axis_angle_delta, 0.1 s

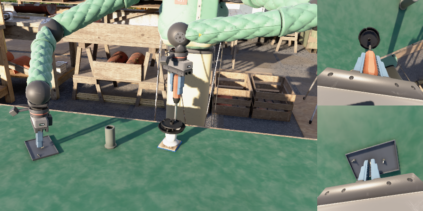R 853 -480 28, 8 -9 -99, -77 -64 0, 7. L 676 17 233, 0 0 -100, -64 -77 0, 29. Base. Camera 1753 144 668, -89 -16 -42, -19 98 3

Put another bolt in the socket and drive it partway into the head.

right position: 0.0 0.0 0.0; gripper: 0.9
left position: 0.1 0.1 0.1; rotation: -0.92 -0.27 0.28 0.1; gripper: 0.0
base: 0.0 0.0 0.0
